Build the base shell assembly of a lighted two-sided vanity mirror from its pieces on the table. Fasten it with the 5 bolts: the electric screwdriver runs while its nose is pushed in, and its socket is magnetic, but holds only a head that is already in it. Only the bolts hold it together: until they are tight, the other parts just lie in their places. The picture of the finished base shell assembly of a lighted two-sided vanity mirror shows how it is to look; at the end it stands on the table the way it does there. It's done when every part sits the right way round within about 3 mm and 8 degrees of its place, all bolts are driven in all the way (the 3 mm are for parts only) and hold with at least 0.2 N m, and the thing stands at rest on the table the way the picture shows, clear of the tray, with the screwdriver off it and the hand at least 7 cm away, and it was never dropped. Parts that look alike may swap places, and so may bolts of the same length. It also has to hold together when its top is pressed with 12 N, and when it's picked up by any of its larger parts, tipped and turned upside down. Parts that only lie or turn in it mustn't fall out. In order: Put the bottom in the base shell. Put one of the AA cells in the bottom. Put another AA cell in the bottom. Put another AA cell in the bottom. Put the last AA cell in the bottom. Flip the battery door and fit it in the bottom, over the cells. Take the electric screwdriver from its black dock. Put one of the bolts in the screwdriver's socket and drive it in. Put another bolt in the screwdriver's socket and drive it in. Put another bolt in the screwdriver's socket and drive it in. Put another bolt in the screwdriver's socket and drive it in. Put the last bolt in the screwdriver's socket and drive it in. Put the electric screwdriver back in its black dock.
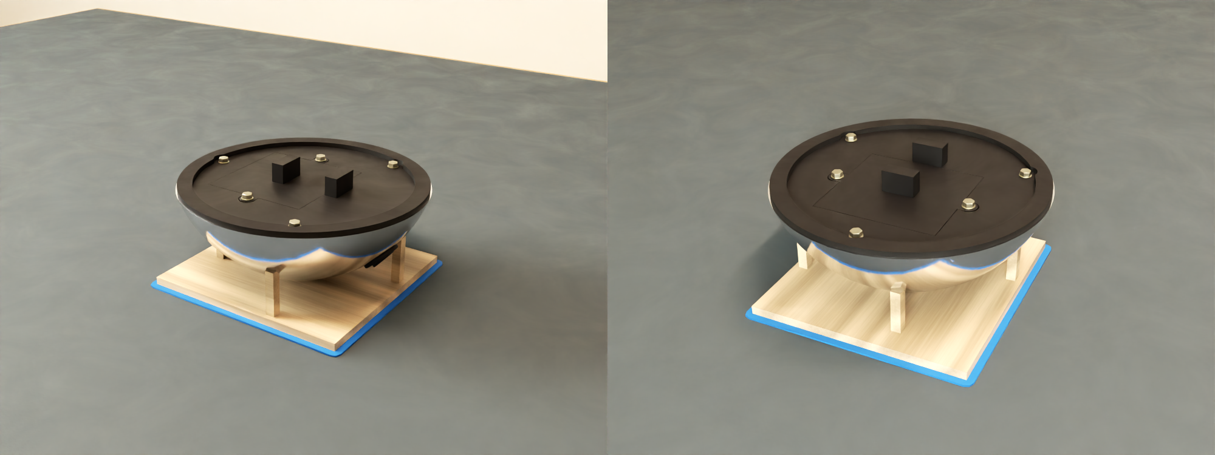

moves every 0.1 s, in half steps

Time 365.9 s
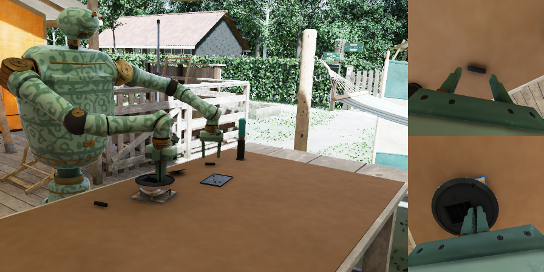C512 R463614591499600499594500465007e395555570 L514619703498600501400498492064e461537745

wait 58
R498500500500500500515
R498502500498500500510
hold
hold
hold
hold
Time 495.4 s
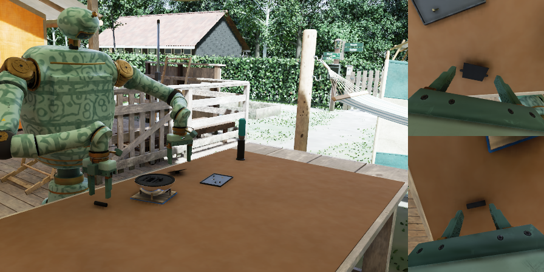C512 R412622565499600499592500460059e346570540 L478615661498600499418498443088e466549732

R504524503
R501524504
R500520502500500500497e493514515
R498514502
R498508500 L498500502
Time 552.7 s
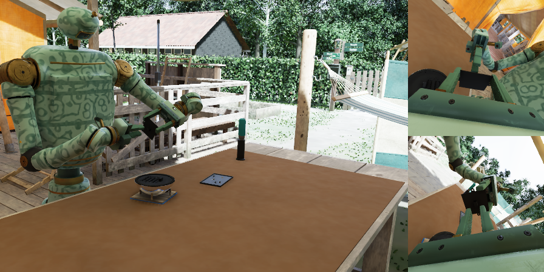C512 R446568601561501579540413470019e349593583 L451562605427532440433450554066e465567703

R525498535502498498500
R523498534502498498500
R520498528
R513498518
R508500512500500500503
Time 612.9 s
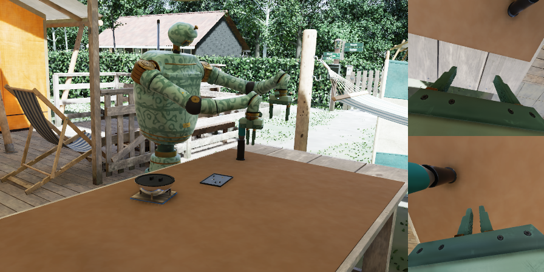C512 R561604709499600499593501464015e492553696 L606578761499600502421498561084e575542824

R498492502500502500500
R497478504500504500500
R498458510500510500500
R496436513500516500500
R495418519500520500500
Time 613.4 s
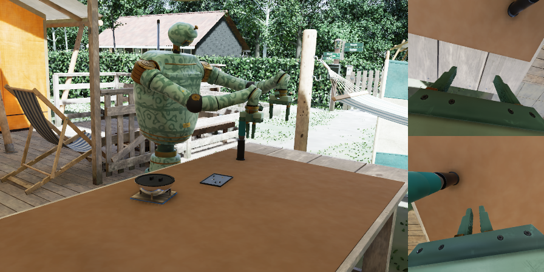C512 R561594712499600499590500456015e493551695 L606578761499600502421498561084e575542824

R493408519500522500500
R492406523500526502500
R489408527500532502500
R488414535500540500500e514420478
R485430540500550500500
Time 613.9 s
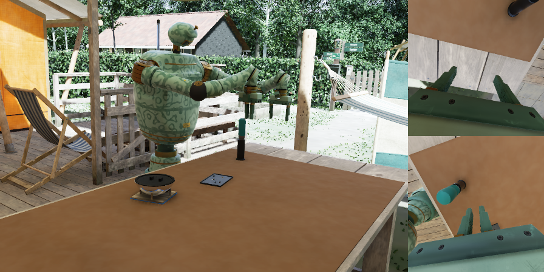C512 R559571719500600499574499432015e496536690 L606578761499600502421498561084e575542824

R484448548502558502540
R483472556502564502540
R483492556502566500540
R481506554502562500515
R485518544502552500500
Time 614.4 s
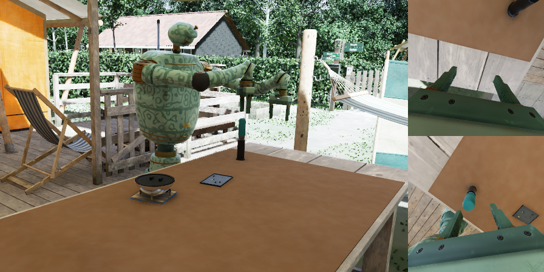C512 R555567734499600500527500404063e498525690 L606578761499600502421498561084e575542824

R489528533500536500500
R491530519500522500500
R494524509
R498514502
hold
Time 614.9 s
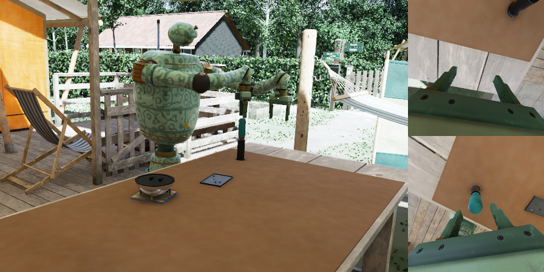C512 R554573737499600500513500401063e499527692 L606578761499600502421498561084e575542824

hold
hold
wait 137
R498506502500500500503e500512502
R498516500
R500532500500500500496
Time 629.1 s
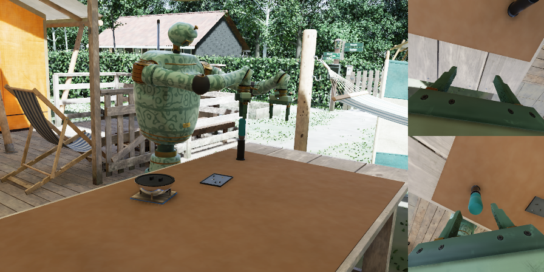C512 R554574737499600500513500401066e498529692 L606578761499600502421498561084e575542824

R500546502
R497556504500500500496
R497558504
R498554502500500500496
R498544502
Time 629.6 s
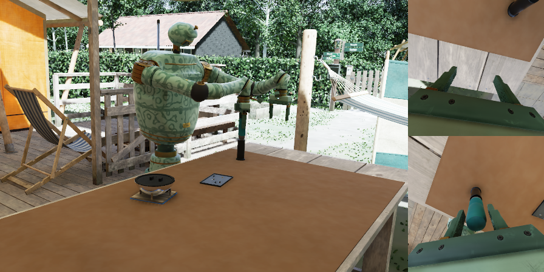C512 R553588738498600500513500401052e497538693 L606578761499600502421498561084e575542824

R498532500
R500522500
R500514500
hold
R500500502500500498503
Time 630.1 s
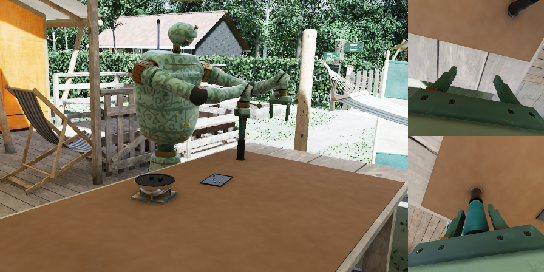C512 R554594738498600500513500401052e496542694 L606578761499600502421498561084e575542824

hold
R498498500500500500460
R498498500500500500460
R500500500500500500460
R500500502500500500490
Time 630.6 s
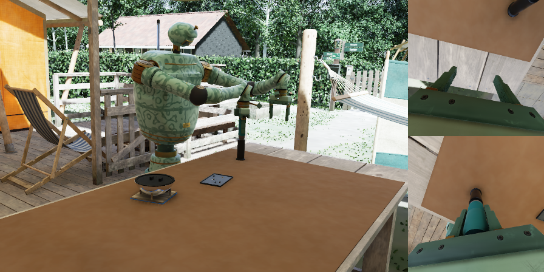C512 R554594737499600500513500401037e496542694 L606578761499600502421498561084e575542824

R500500502500500500490
R500500502500500500490
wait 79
R500498502
R498490502
R498478500
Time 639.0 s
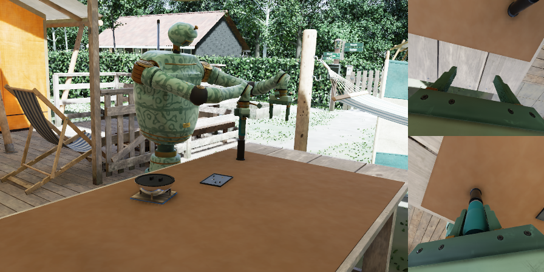C512 R554593738499600499513500401037e496541694 L606578761499600502421498561084e575542824

R500460500
R500444500e507472497
R500436500
R500432500
R498430498
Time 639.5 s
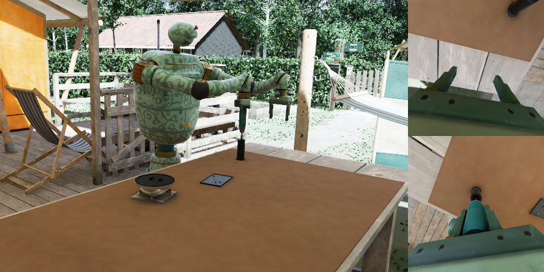C512 R554580737499600500513500401037e498533692 L606578761499600502421498561084e575542824

R498430500
R498434502
R500442502
R500454502
R498468500
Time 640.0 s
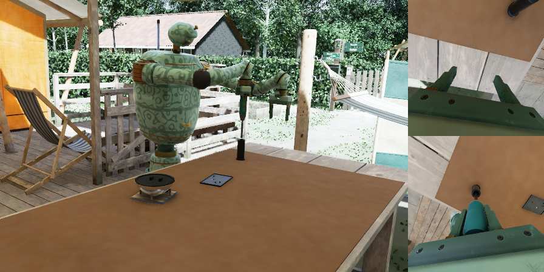C512 R554565738499600500513500401037e499522692 L606578761499600502421498561084e575542824

R498482500
hold
hold
hold
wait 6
B500498500
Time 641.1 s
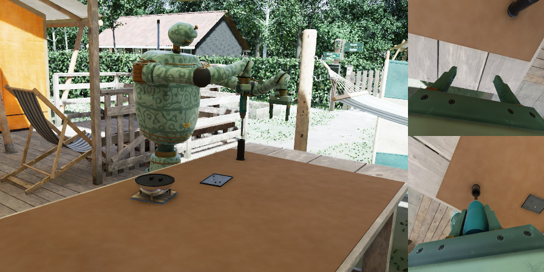C512 R553563738499600500513500401037e499520692 L606578761499600502421498561084e575542824

B500492500
B500482500
R494496497 B500473499
B500464499
B500455499
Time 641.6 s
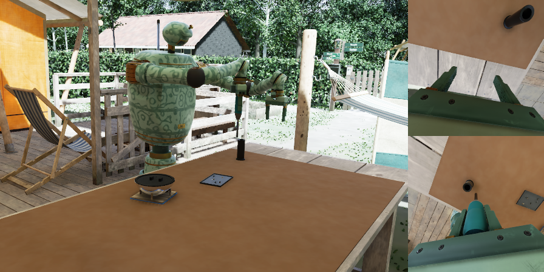C512 R545563727499600500513500401037e492520683 L598578751499600501421498561084e569542815

B500448500
B500442499
B500437499
B500433499
B500430499
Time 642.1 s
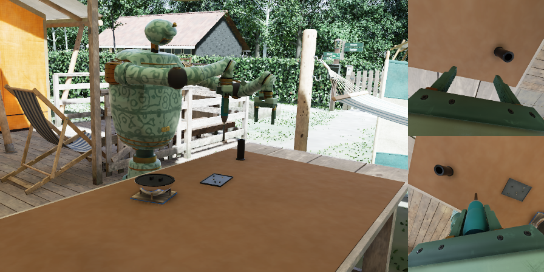C512 R525563701499600500513500401037e473520658 L579578725499600502421498562084e550542791

B500429499
B500430499
B500432499
B500434498
B500438499
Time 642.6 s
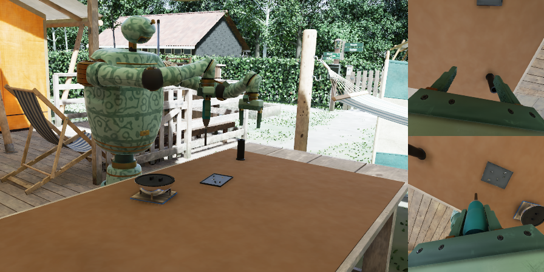C512 R503563673499600500512500401037e451520630 L556578696499600502422498562084e528542762

B500444499
B500451499
B500459499
B500467500
B500476500
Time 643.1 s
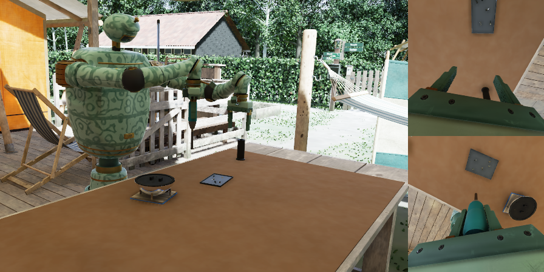C512 R489563655499600500512500401037e436520611 L543578678499600502422498562084e513542742

B500486500
hold
hold
hold
hold
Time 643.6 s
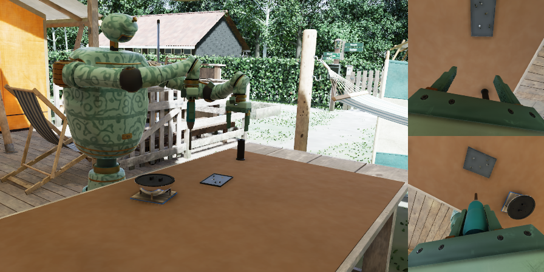C512 R488563653499600500512500401037e433520608 L541578677499600502422498562084e511542740

hold
hold
hold
hold
hold
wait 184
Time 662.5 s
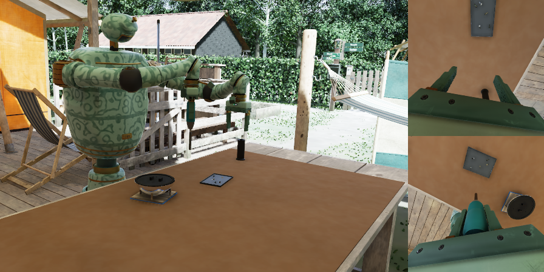C512 R488563653499600500512500401037e433520608 L541578677499600502422498562084e511542740

R496496497 L498500500500498500500
R492496488505502497500 L493510491500494500500
R484494477509504493500 L487522482500488500500
R471494457516504488500 L475540467500478500500
R459492441521506485500 L466556460500470500481
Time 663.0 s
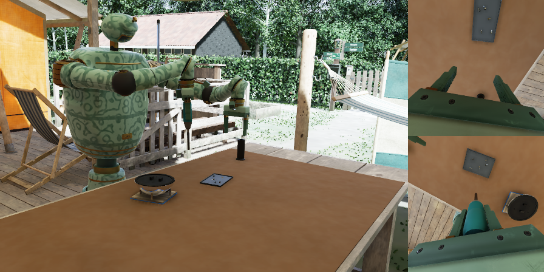C512 R484563647506600508510507401037e429523599 L538585672498600501415498552084e511545737

R453492427523508484500 L463568453500466498500
R452492423525508484500e413554413 L463572451500464498460
R452494421527508484500 L465576452498466500460
R451496417529508485500 L467580454498468500485
R451498419529508485500 L469578456500470500500
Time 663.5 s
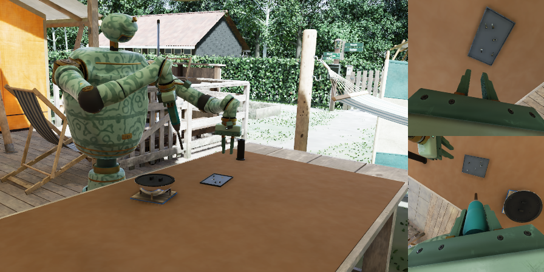C512 R472561627522593530505530405037e405537577 L530605659498600501403498524024e506555729

R450500421527508484500e390558457 L472576461500472498500
R452500421527508484500 L476568472498480498500
R452502421529508485500 L485558483498486500500
R454502425529508485500 L493538493
R452506425529506485500 L496524497
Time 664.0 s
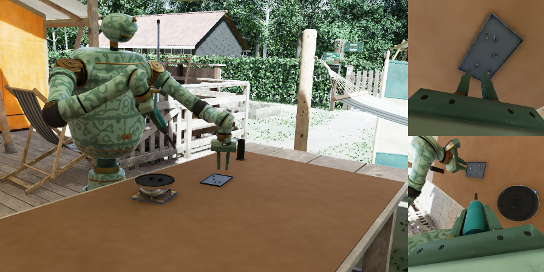C512 R460562607538578550505553415037e377549570 L525620653498600501401498510024e501562722

R450506423529506485500
R454506423527506486500e420524507 L500502502
R462510437524506488500
R473516457520504491500
R487524480513502494500
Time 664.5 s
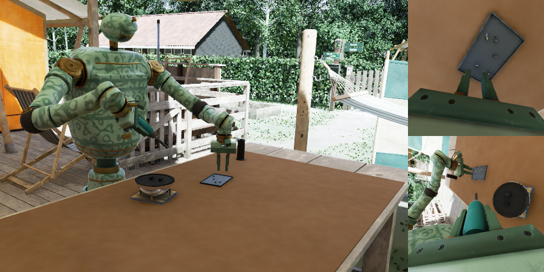C512 R450565591548560563508569428037e358555571 L525620653498600501401498511024e500562722

R499526496
R505522505
R505512507
R501506504
R500500502502500498500
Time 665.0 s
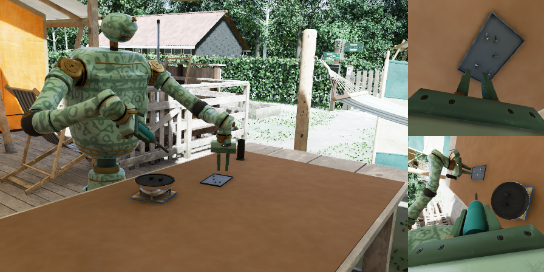C512 R451570592548559564509570429037e357558573 L525620653498600501401498511024e500562722

hold
R500496502
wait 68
L500500500500500500495
L500506500
L500514502500500500488
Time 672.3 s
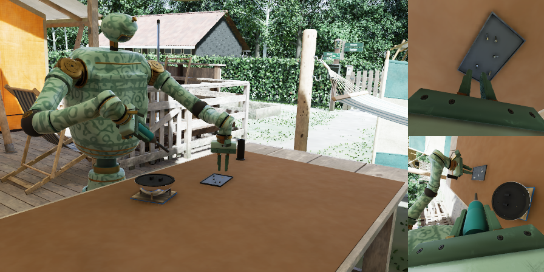C512 R451570592549559565509570430037e357558573 L526621653498600501401498511019e500563722

L498524502
L498530502
L500526500
L502518500
L500512502
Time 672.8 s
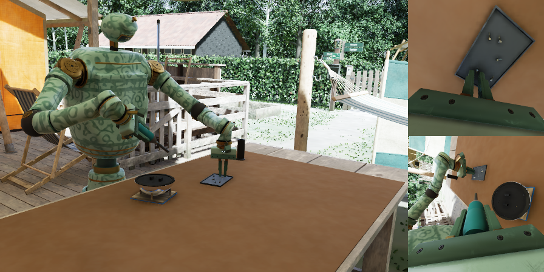C512 R451570592549559565509570430037e357558573 L526628653498600501401498511010e498565721

L498508502
hold
hold
L500500500500500500490
hold
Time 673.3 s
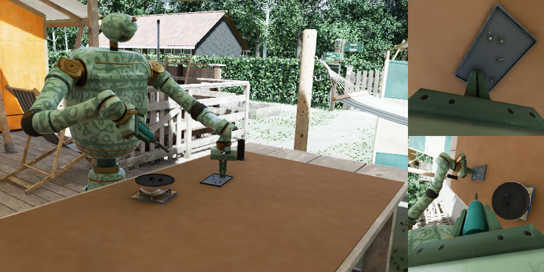C512 R451570592549559565509570430037e357558573 L526629653498600501401498511002e498565721

hold
hold
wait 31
R498498502 L498498502
R495502505496502497500 L500492502
R492508513493506493500 L500482500
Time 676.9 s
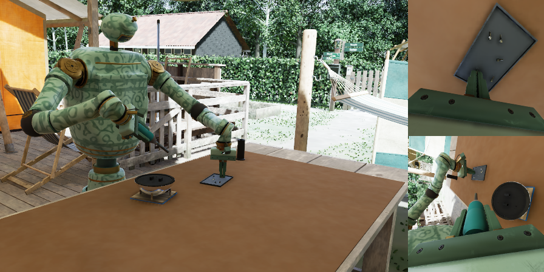C512 R451570592549559564509570429037e356558573 L526628654498600501401498511001e498565721

R484518524490508488500 L494464497498502500500
R478528533487510484500 L485452493498506502500
R480530535485512483500 L464448482493516507500
R485528532486510486500 L444452468490526512500e501500496
R492520523491506490500 L430456458485534516500
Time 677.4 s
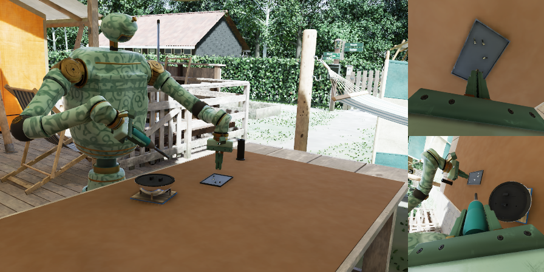C512 R447577599562559551510559420037e344565580 L519617650494600496402495521001e500563722

R498512514497502495500 L421460450483538517500
L415462447479540517500
R499500504 L410464444477540516500
L410468444475540514500
L410470444475542514500
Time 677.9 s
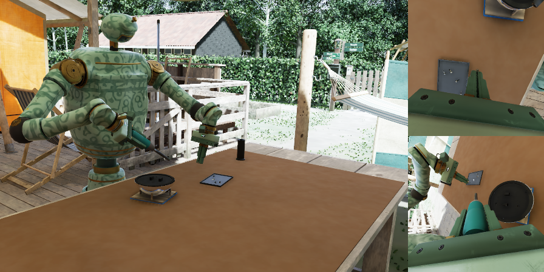C512 R447579601564559550510558419037e343566581 L497607636477596484417490555001e497565717

L412474445473540514500e472522471
L413478447472536512500
L424490455476530508500
L441504466483522505500
L463514478489512504500
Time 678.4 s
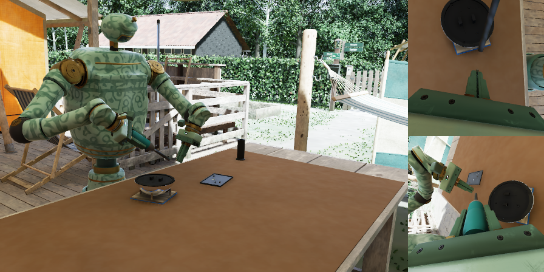C512 R447579601564559550510558419037e343566581 L476604624462589474439497579001e490570710

L480514487
L493508495
hold
L500500500
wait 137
R500498502
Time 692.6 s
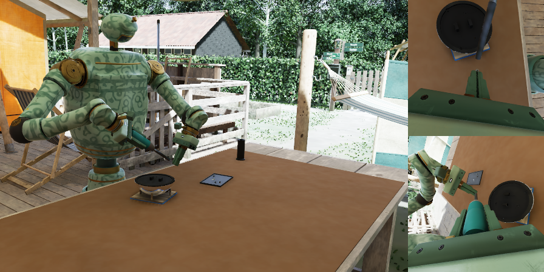C512 R447579601564559550510558419037e343566581 L474606622461588472440498580001e488572709

R501502504
R507506509
R508512513
R510514516
R508512515
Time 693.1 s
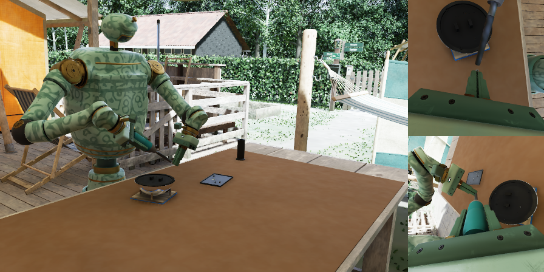C512 R449582603564559550510558419037e344569583 L474606622461588472440498580001e488572709

R506508511 L500496502
R507506507
R507504507
R507504507
R507504509
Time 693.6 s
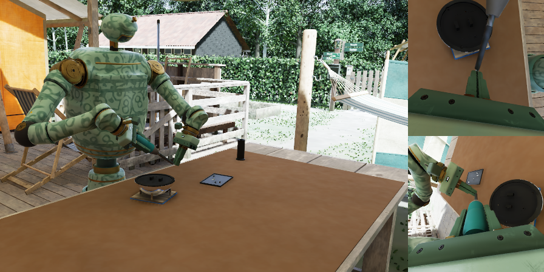C512 R451584605563559550510557419037e346570584 L474606623461588473440498580001e488572709

R507504507 L494496497
R505502507 L492496497498502502500
L492494497
hold
hold
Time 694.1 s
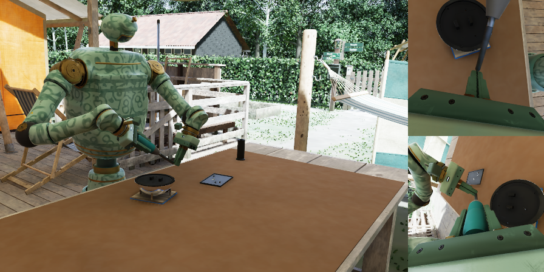C512 R451585606563559550510558419037e346571584 L475606623462588473440498580001e488572709

hold
R498500500 L494494497498500502500
R496498499e497504506
R496498499
hold
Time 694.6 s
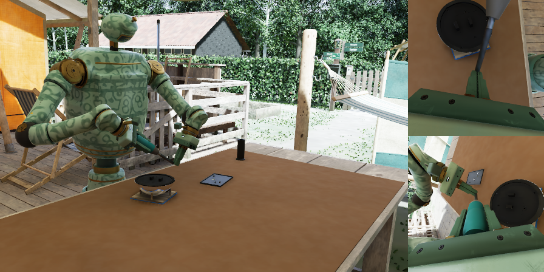C512 R451584605564558550510558419037e346571585 L474606622462588473440499580001e488572709

hold
hold
L496496499
hold
hold
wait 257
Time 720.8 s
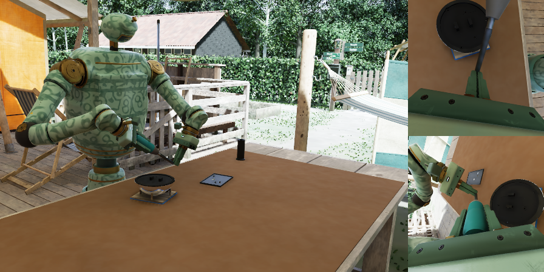C512 R451584605564559550510558419037e346571585 L474606622461588473440499580001e488572709

L496498499500500502515
L496498499500500502510
hold
hold
R498494500
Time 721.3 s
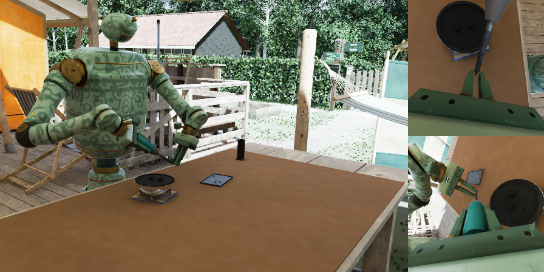C512 R451585606564559550510558419037e346571585 L474606622461588473440498580011e488572709

R494490497
R489486494498500500500
R484480489495500503500 L500498502
R480474487492500511500 L502494502
R480466485485500520500 L507486505500498500500
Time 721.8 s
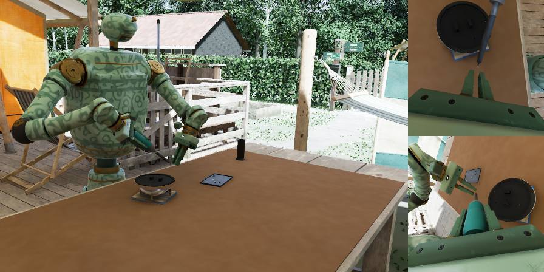C512 R447580603560565547507554416037e344567581 L474605622461588473440498580011e488572709

R482464487477500529500 L513480508502494500500
R485464491471500538500 L518478513508484501500
R487464494469500541500 L522480516515472505500
R491470492469500541500 L528488517521458506500e515486505
R493476495469500541500 L530498517527448507500
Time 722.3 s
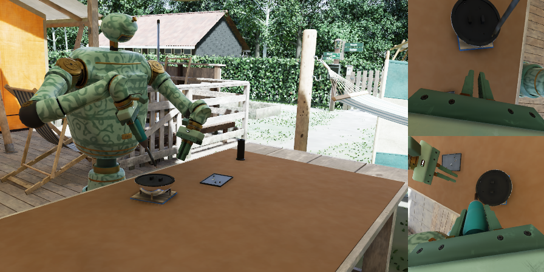C512 R444573600532591526492530405037e358550568 L480601625465590474423487562011e492568711

R494482499466498543500 L532504517529442507500
R496488499467498541500 L532506517529440507500
R500498502472500536500 L532508517527438507500
R500506502479500527500 L532508517528436505500
R500508500487500518500 L530508517526436502500
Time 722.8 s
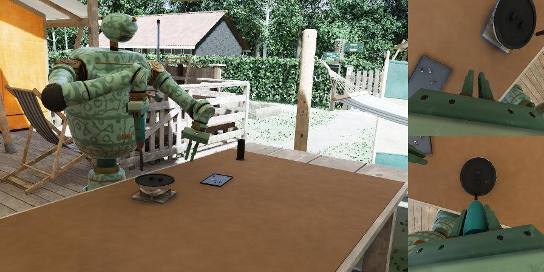C512 R443573600502600502487503401037e378535565 L489604629472594480404473507011e496564713

R500504500492500509500e520498503 L530508517524436502505
L530510517524436502500
L530510517522436502505
L532510517520434501500e506492503
L531512519518434499500
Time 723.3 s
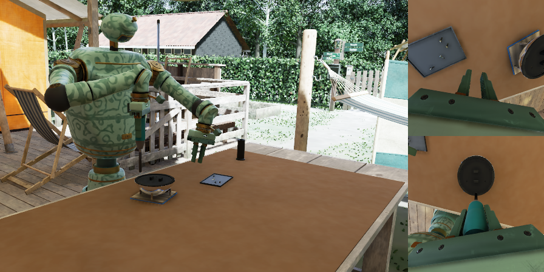C512 R443573600499600500487500401037e381534566 L498607634481597486418476447022e499560714

L532514517518434499500
R498498500 L532514517519434497500
L530514517517434497500
L529514519515434494505
L531514521513434494500
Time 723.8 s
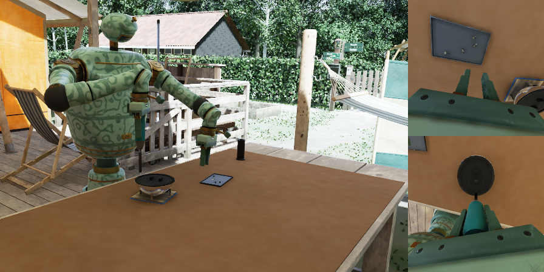C512 R443574600499600501487500401037e381535566 L506611638491599492463489408027e501558714

L531516521511434494497
L529518519509436493500
L526520516510442491500
L520524511507456493500
L513528508505470497500
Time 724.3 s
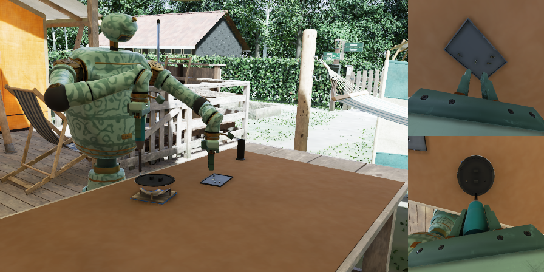C512 R443574600499600500487500401037e381535566 L513617643499600498511498401024e501557715

L505528505502484498500
L502520502
L500510502
hold
hold
hold
